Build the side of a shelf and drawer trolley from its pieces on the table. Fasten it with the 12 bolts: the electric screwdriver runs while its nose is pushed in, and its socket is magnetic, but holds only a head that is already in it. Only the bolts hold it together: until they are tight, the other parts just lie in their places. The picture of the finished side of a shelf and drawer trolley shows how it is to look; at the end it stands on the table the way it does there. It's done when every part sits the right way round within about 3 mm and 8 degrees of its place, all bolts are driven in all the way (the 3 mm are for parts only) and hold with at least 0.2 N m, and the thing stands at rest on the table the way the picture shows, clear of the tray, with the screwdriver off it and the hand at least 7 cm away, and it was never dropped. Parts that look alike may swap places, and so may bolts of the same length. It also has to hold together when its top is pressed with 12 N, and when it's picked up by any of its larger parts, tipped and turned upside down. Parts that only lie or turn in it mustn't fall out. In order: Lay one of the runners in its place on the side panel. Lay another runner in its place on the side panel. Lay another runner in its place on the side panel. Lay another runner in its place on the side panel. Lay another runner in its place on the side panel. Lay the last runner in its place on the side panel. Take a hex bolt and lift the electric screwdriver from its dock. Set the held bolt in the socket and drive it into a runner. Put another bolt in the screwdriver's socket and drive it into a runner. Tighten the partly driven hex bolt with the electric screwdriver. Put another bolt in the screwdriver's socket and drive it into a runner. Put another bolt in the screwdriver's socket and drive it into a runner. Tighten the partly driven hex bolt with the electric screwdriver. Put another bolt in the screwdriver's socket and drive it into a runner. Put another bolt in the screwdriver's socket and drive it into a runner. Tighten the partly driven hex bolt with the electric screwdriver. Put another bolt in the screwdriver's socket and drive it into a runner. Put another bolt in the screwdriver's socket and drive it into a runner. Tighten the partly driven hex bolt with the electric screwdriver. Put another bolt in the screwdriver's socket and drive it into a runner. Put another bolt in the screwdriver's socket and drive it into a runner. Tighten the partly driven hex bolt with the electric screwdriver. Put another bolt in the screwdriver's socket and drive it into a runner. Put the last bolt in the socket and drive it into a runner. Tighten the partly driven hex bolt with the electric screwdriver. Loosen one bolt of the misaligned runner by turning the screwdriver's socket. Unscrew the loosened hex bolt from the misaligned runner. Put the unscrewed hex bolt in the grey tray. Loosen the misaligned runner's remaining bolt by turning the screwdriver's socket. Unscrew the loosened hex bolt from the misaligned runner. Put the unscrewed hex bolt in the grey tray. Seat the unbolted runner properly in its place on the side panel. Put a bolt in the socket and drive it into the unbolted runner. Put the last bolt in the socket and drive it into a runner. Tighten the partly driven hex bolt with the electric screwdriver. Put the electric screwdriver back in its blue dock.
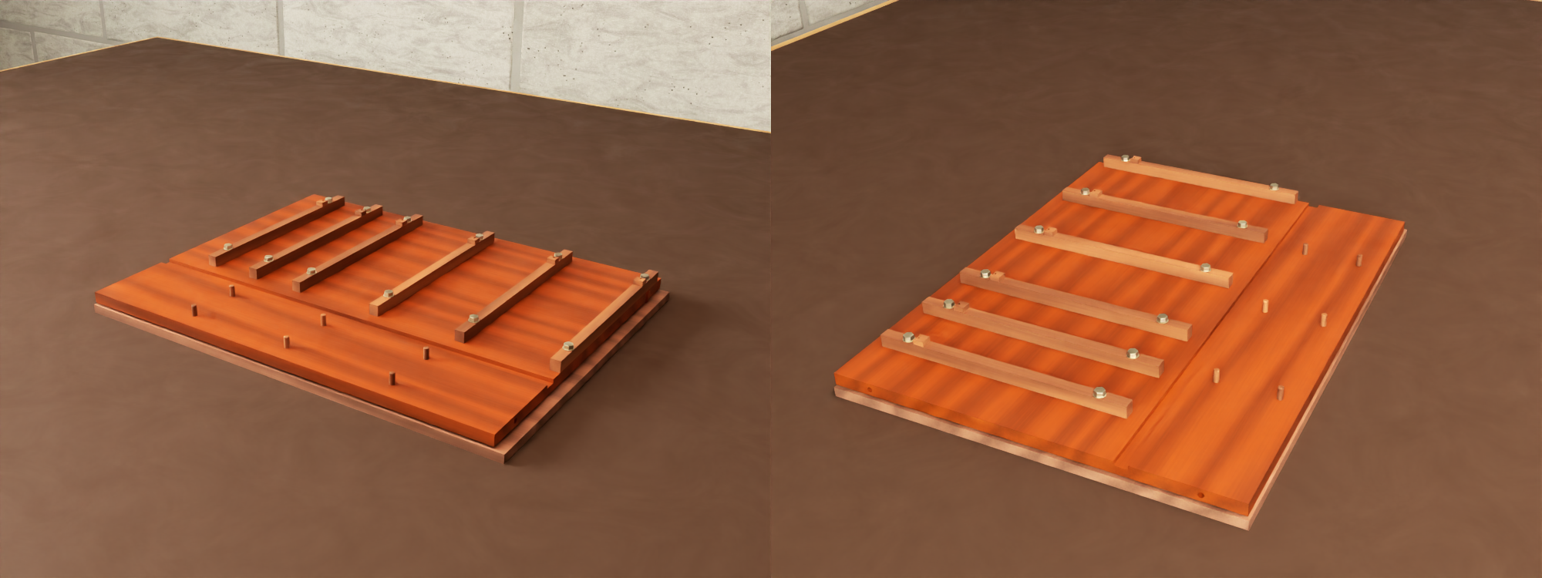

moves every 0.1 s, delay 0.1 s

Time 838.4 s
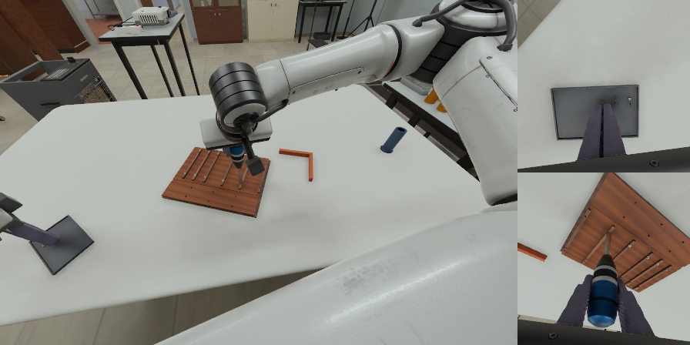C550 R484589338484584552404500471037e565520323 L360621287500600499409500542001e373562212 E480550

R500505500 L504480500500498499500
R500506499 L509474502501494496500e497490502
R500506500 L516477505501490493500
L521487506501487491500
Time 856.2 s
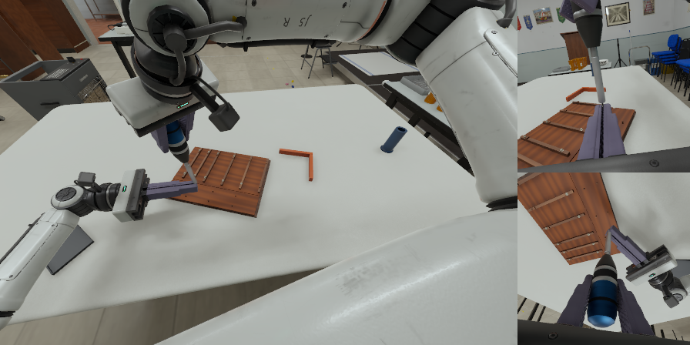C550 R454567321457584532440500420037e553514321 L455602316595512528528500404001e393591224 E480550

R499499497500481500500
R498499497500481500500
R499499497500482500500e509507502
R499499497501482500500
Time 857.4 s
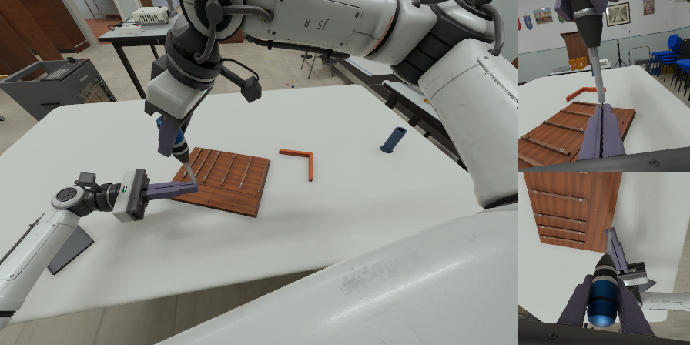C550 R453567320447584509484500401037e561522323 L455602317595512528528500404001e393591224 E480550

hold
hold
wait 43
L500500499500500500514
L500500499500500500511
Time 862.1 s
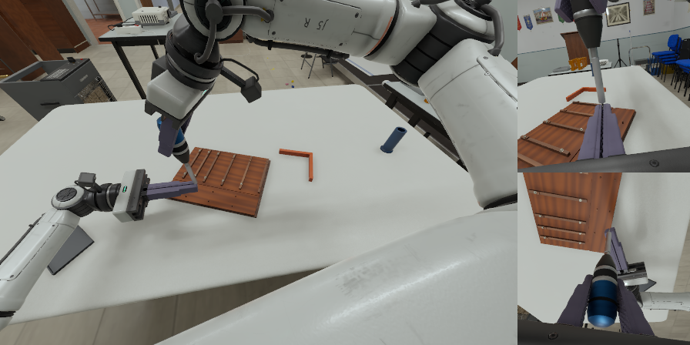C550 R453567320447584509484500401037e561522323 L455602316595512528528500404001e393591224 E480550

hold
hold
hold
R501499499
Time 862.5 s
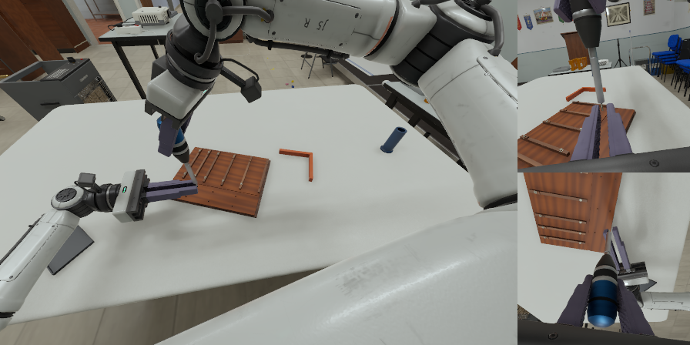C550 R453567320447584509483500401037e561522323 L455602316595512528528499404012e393591224 E480550

hold
R505498501500501500500 L494499499
R512496504500502500500 L486498497
R517498513500505500500 L475499493497499503500
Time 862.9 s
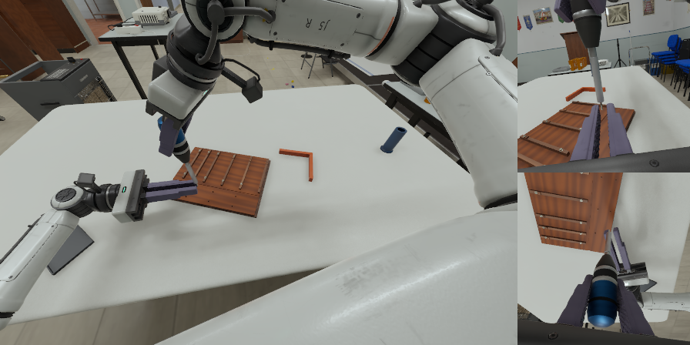C550 R454567320447584510483500401037e562522323 L454602316595512528528499404012e393591223 E480550

R519503522500510500500 L467502490494499507500
R521507528500514500500 L463505489491499511500
R523508531500516500500 L463507488488499513500
R524509532500517500500 L463507488488498514500
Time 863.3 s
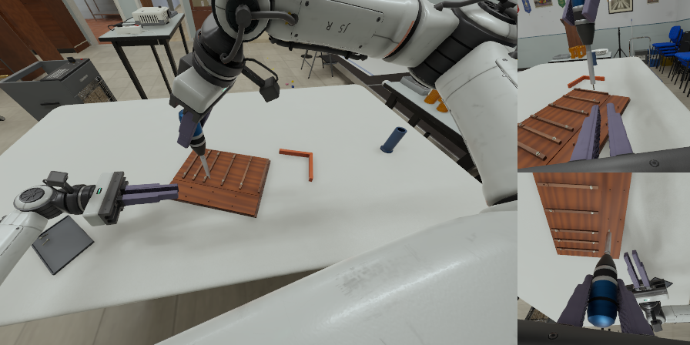C550 R462568329448584517469500405037e569523323 L440602312593524528530494405012e386585220 E480550

R524509532500517499500e515500497 L462507489488497514500
R524509532500517499500 L462507488488496514500e484476493
R524508532500517500500 L462507488489496514500
R523509532500517500500 L462507488489496514500
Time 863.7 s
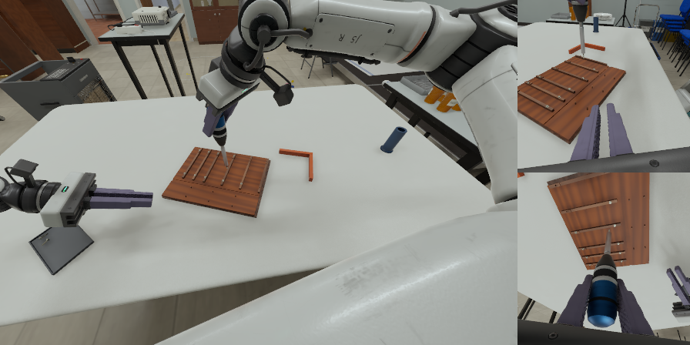C550 R473573343455584530446500416037e576523322 L424605306584548525537483409012e379574216 E480550

R522510533500517500500 L462507488489495514500
R521510532500517500500 L461507488489494515500
R522509530500517500500 L461506488490494515500
R520510526501514500500 L461506488490494514500
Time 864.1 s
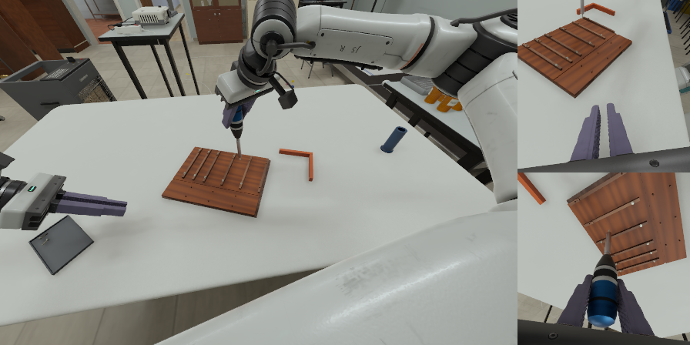C550 R482577358464584540426500433037e579525322 L407607300570568521549477416012e375566214 E480550

R516511521501511500500 L461507487490494514500
R510513513500507499500 L461507487491494515500
R505514506 L461506487492493515500
R502510501 L460506487492492516500
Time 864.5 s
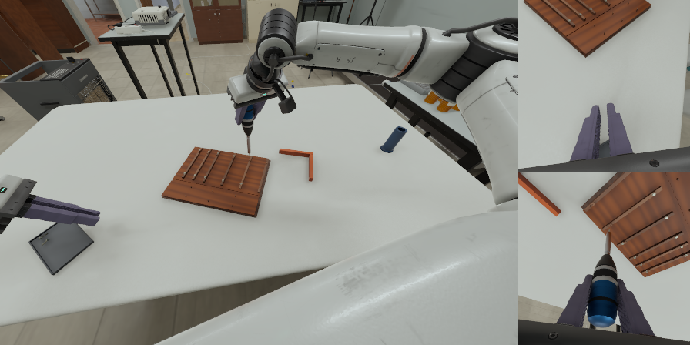C550 R489583367472584546415501447037e579528322 L390609294551584516561476425012e373561213 E480550

L460505488492492516500
L461504488493493515500
R500499500 L460504488493492515500
L460503488494492516500e498491498
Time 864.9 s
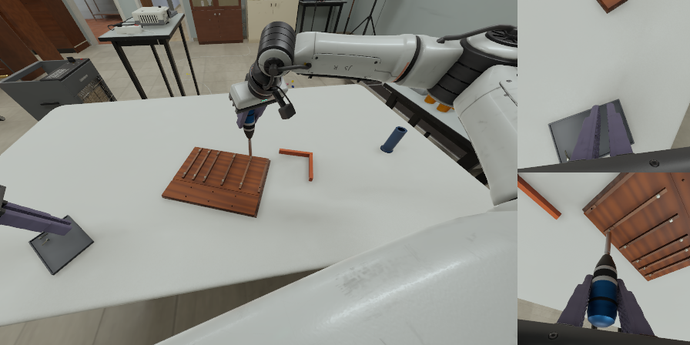C550 R489586368472584546415501447037e580529322 L373611288529595509574483435012e372557211 E480550

L461504489495492516500
L467509491496493514500
L475516492497495510500
L484519495498497507500
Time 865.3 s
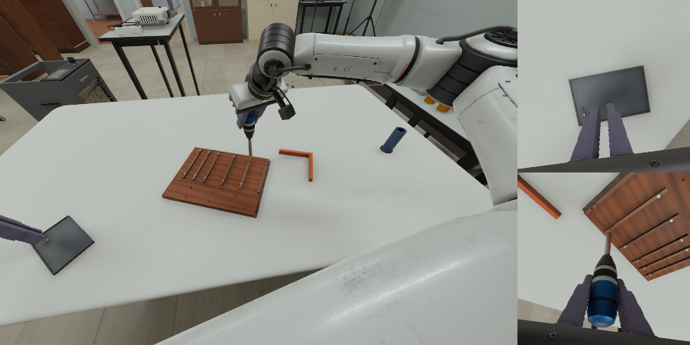C550 R489586368472584546415501447037e580529322 L357614283506600503584496446012e371555211 E480550

L493518498
L499512501
L500505500
L500501500
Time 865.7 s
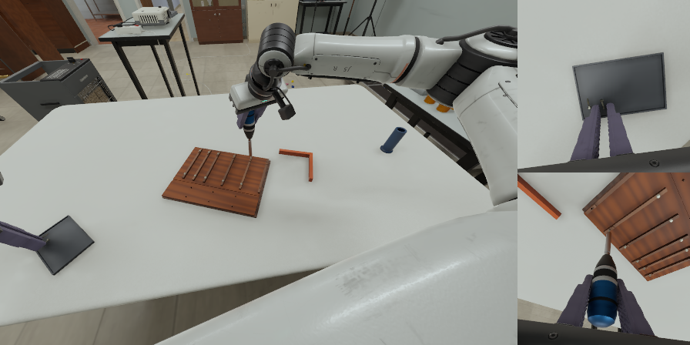C550 R489586368472584546415501447037e580529322 L353621282500600501586500448012e372557211 E480550

hold
hold
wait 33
R500500500 L501502501
R499502500500501501500 L501504501
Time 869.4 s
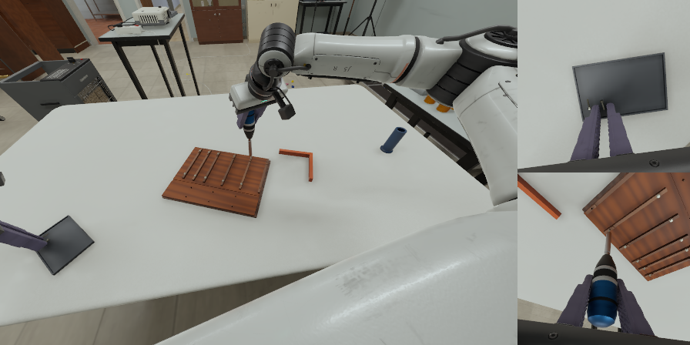C550 R489586368472584546415501447037e580529322 L353622282500600501586500448012e372557210 E480550

R499503499 L500505500
L500504500
R500500500 L500503499
R501500502 L499502498
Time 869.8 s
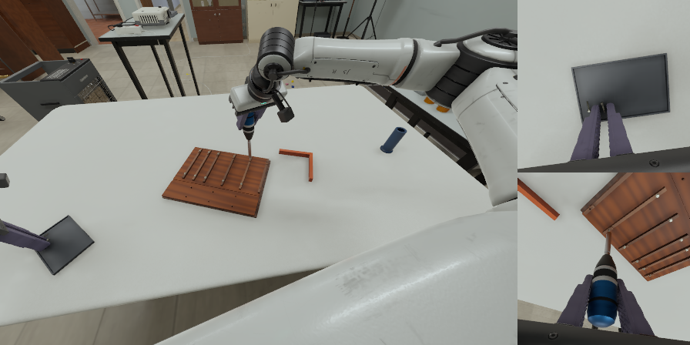C550 R489587368472584546415500448037e580530322 L353624282500600501586500448012e372558211 E480550

R502500500
R502501497 L499501499500500500488
R499501497 L499501499
R497499500
